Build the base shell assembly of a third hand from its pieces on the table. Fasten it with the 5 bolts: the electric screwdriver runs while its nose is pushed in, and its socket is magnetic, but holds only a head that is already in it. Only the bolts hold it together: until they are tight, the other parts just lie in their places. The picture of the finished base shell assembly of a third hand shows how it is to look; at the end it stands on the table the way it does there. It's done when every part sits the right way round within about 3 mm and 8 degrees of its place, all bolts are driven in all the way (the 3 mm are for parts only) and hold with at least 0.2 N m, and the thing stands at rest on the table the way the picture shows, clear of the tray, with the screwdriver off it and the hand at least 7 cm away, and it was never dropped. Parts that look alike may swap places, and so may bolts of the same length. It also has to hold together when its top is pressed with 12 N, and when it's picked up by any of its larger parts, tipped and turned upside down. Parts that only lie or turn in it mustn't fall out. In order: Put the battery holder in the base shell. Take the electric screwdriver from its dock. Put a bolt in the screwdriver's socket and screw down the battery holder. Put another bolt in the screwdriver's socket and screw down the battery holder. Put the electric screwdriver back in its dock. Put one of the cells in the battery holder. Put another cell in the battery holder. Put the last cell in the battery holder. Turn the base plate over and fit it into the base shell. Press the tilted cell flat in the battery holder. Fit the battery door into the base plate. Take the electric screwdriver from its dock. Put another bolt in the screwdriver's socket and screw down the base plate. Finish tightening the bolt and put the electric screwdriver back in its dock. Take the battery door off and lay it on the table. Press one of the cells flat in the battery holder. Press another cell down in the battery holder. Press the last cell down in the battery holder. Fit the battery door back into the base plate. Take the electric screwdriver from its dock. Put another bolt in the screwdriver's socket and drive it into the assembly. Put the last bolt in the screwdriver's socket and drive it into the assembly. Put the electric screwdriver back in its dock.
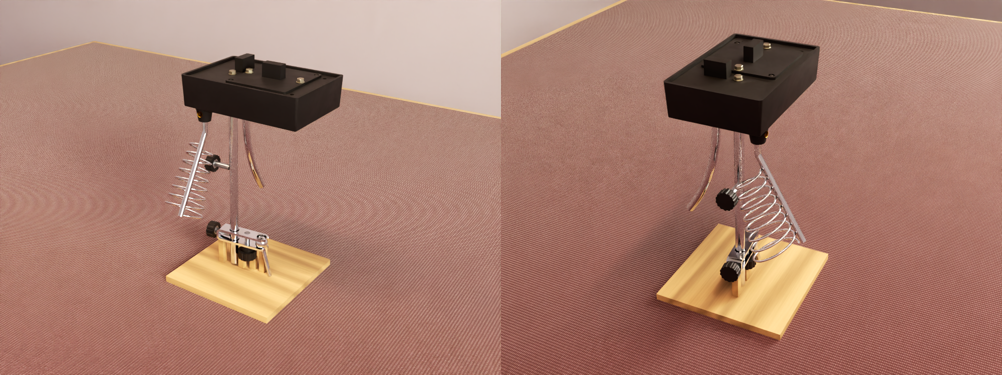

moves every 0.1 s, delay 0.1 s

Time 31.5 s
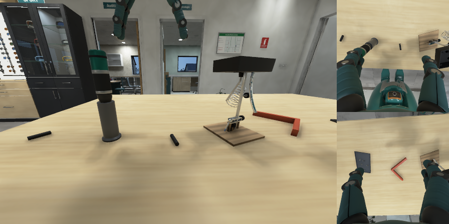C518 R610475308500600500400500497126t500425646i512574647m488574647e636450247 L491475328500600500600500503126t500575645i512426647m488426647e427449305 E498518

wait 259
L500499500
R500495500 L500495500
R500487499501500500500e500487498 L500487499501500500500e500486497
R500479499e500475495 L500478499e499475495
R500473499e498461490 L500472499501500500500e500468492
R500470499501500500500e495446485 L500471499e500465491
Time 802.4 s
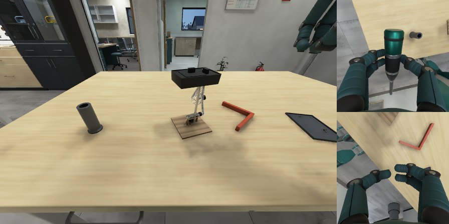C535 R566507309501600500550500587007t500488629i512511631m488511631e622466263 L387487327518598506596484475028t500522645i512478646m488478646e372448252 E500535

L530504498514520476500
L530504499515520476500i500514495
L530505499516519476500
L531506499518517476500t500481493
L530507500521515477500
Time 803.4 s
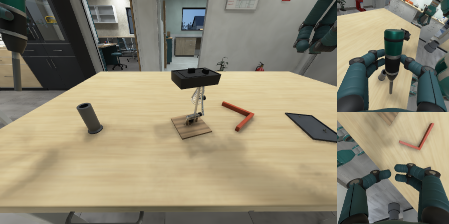C535 R566507309501600500550499587007t500488629i512511631m488511631e622467263 L422494326590536525535475409028t500522645i512478646m488478646e364467238 E500535

L530511500525508479500e518578505
L522510500520505484500e523566505
L514519500511503491500e521548504
L507515500505502496500i500514495m500516494
L503507500
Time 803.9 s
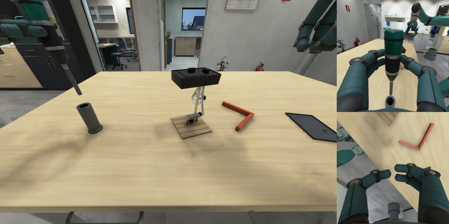C535 R566507309501600500550500587007t500488629i512511631m488511631e622466263 L434500326598501521521500402028t500522645i512478646m488478646e372501239 E500535

L500499500500500500500t500481493
hold
Lt500480492i500515495
hold
hold
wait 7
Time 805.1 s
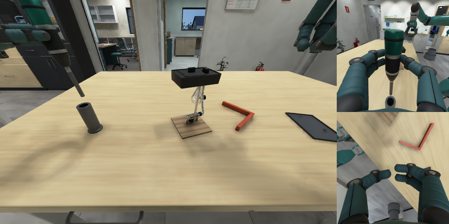C535 R566507309501600500550500587007t500488629i512511631m488511631e622466263 L434501326598500521521500402027t500522645i512478646m488478646e373503240 E500535

hold
Lt500479492
hold
hold
hold
hold
Li500514496
hold
hold
Lt500480492
hold
hold
hold
hold
hold
hold
Lm500516495
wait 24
L500503500500500503500e501501500
L500508500499500506500
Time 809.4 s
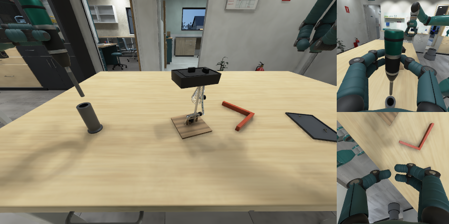C535 R566507309501600500550500587007t500488629i512511631m488511631e622466263 L434501326598500521521500402028t500522645i512478646m488478646e373503240 E500535

L500506500499500505500
hold
hold
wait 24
L500500500
L500501500e503504500
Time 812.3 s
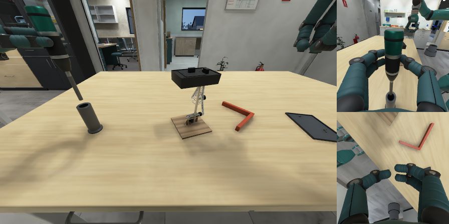C535 R566507309501600500550500587007t500488629i512511631m488511631e622466263 L434504326598507521521500402028t500522645i512478646m488478646e373502240 E500535

L500503500
L500504500e504508500
L500505500
L500505500
L500503500
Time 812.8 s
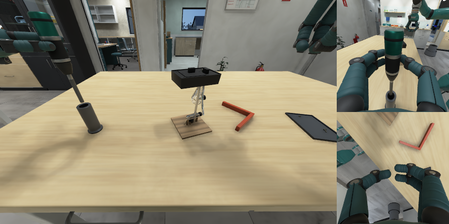C535 R566507309501600500550500587007t500488629i512511631m488511631e622466263 L434506327598507521521500402028t500522645i512478646m488478646e375506240 E500535

L500504500
L500504500
L500504500
L500504500
L500504500
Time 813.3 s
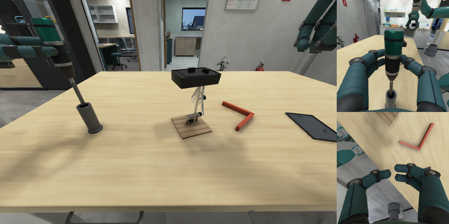C535 R566507309501600500550499587007t500488629i512511631m488511631e622466263 L434508327598507521521500402028t500522645i512478646m488478646e375507240 E500535

L500504500
L500503500
hold
hold
hold
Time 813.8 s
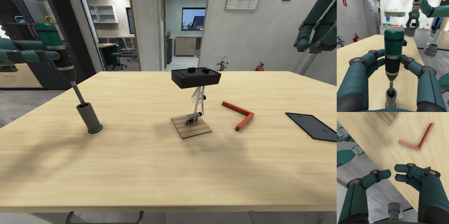C535 R566507309501600500550500587007t500488629i512511631m488511631e622466263 L434510327598507521521500402028t500522645i512478646m488478646e376507240 E500535

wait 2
L500503500
L500510499
L500516499
L499517500
L499516500
L500516500
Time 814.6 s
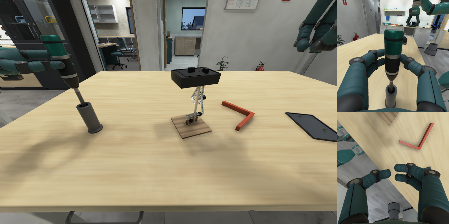C535 R566507309501600500550500587007t500488629i512511631m488511631e622466263 L434515327598507521521500402028t500522645i512478646m488478646e378510240 E500535

L500517500m500515495
L500517499
L500516499i500515495
L500515500
L501511501
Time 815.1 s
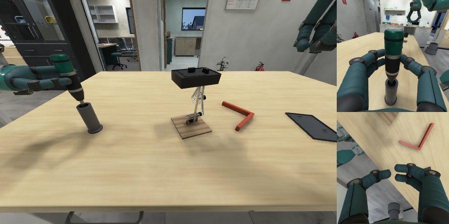C535 R566507309501600500550500587007t500488629i512511631m488511631e622466263 L434525326598507521521500402028t500522645i512478646m488478646e380514240 E500535

hold
L500500500
hold
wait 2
L500500500
L500502500
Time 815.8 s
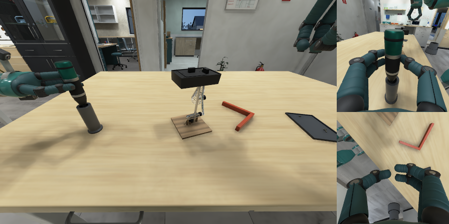C535 R566507309501600500550500587007t500488629i512511631m488511631e622466263 L434529327598507521521500402028t500522645i512478646m488478646e382515240 E500535

L500504500
L500505500
L501505500
L501504500
L500504501
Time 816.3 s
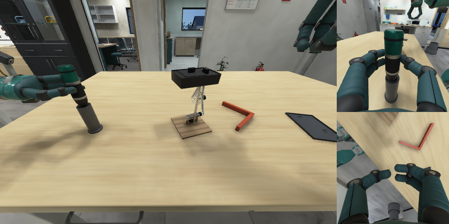C535 R566507309501600500550500587007t500488629i512511631m488511631e622466263 L434531327598507521521500402028t500522645i512478646m488478646e382516241 E500535

L500505501
L500500500
hold
L499498501
hold
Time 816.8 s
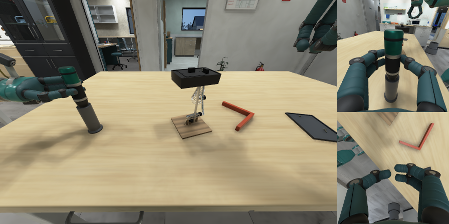C535 R566507309501600500550500587007t500488629i512511631m488511631e622466263 L434532326598507521521500402027t500523645i512478646m488478646e383516241 E500535

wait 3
Lt500479491
Lt500488496i500509498m500508498
Lt500499500i500501500m500501500
Lt500501500i500499500m500499500
Lt500502500i500497500m500497500
Lt500503500i500496500m500496500
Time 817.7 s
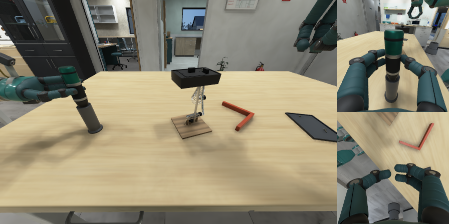C535 R566507309501600500550499587007t500488629i512511631m488511631e622466263 L434532327598507521521500402031t500525645i512477647m488477646e383516241 E500535

Lt500507500i500492500m500493500
Lt500515500i500485500m500485500
Lt500516500i500484500m500484501
hold
Lm500493500
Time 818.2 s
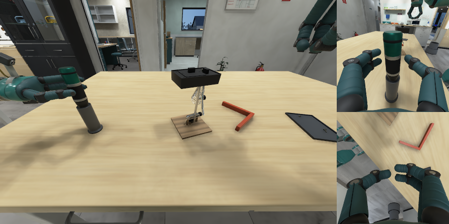C535 R566507309501600500550500587007t500488629i512511631m488511631e622466263 L434531327598507521521500402057t500538646i512464647m488464646e383516241 E500535

Lt500503500
hold
hold
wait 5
L496500500
L487499498
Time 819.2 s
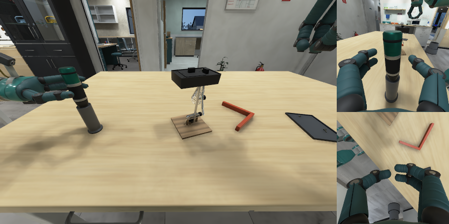C535 R566507309501600500550500587007t500488629i512511631m488511631e622466263 L434532327598507521521500402070t500544645i512458647m488457646e383516241 E500535

L477499495
L469499493
L469498494
L474498495
L483498496
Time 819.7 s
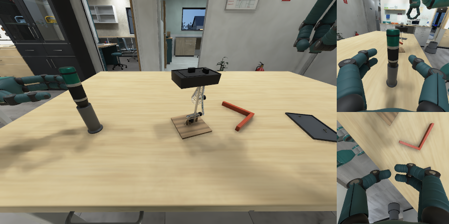C535 R566507309501600500550499587007t500488629i512511631m488511631e622466263 L420531324598507521521500402070t500544645i512458647m488457646e380513240 E500535

L492499498
hold
hold
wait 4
Lt500499500i500501500m500501500
L500497500502501504500
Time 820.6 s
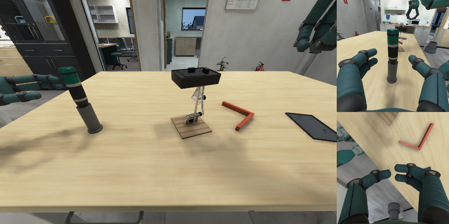C535 R566507309501600500550500587007t500488629i512511631m488511631e622466263 L417531323598507521521500402070t500544645i512458647m488457646e379512240 E500535

L500491500505502511500t500490499i500507499m500507499
L500485500509503518500t500480497i500515498m500515498
L501481499512505524500t500471493i500523496m500523496e480471495
L502479500513506527500t500504501i500498501m500499501
L505479501514508528500
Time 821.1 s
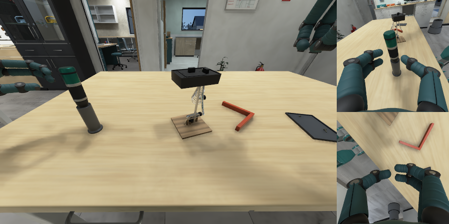C535 R566507309501600500550500587007t500488629i512511631m488511631e622466263 L417524323593533518511520403031t500522642i512474644m488474644e373504239 E500535

L509481502513510528500
L512483502512511528500
L514484503510513527500
L515485503508515526500
L516485503506518526500m500499500
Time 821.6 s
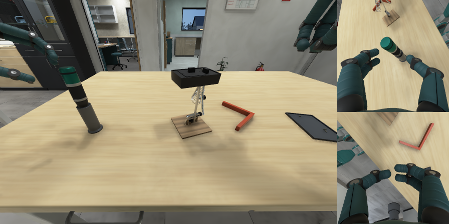C535 R566507309501600500550499587007t500488629i512511631m488511631e622466263 L423516324568573512475539411059t500539646i512462647m488463647e369487243 E500535

L516485503504519526500
L516485503503519525500
L516485503502520525500
L516486503502520525500
L517486503503519525500e524474530
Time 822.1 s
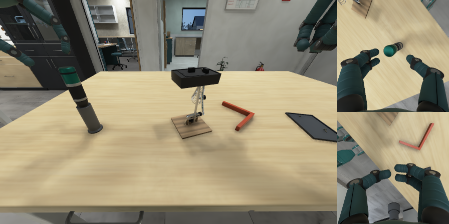C535 R566507309501600500550499587007t500488629i512511631m488511631e622466263 L430508326528596501430521432060t500539646i512462647m488462647e377476261 E500535

L514492502502516521500e519471522
L509499502501511515500e513478514
L505504501501506508500
hold
hold
